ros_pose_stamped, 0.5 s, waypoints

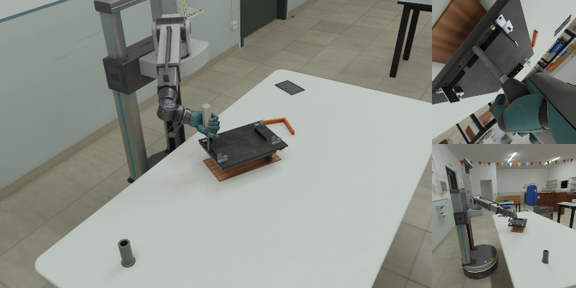R 578 -382 197, 98 -7 -18, -1 91 -41, 0, tips 36 65 101, 19 31 74, 6 29 74, -8 26 68, -21 27 67. Base. Camera 1379 -1503 1103, -49 66 -57, 82 56 -4
pose: {position: {x: 0.5783, y: -0.3815, z: 0.1967}, orientation: {x: -0.138, y: 0.756, z: -0.161, w: 0.620}}
gripper: {position: 0.0000}
thumb: {thumb_x: 0.0362, thumb_y: 0.0653, thumb_z: 0.1015}
index: {index_x: 0.0191, index_y: 0.0314, index_z: 0.0736}
middle: {middle_x: 0.0056, middle_y: 0.0286, middle_z: 0.0741}
ring: {ring_x: -0.0084, ring_y: 0.0261, ring_z: 0.0684}
little: {little_x: -0.0209, little_y: 0.0272, little_z: 0.0675}
base: {forward: 0.0000, left: 0.0000, turn_left: 0.000}

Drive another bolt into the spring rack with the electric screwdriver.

pose: {position: {x: 0.5772, y: -0.3818, z: 0.1938}, orientation: {x: -0.137, y: 0.756, z: -0.161, w: 0.620}}
thumb: {thumb_x: 0.0345, thumb_y: 0.0714, thumb_z: 0.0985}
index: {index_x: 0.0199, index_y: 0.0295, index_z: 0.0655}
middle: {middle_x: 0.0058, middle_y: 0.0282, middle_z: 0.0711}
ring: {ring_x: -0.0075, ring_y: 0.0270, ring_z: 0.0593}
little: {little_x: -0.0167, little_y: 0.0283, little_z: 0.0526}
base: {forward: 0.0000, left: 0.0001, turn_left: 0.000}
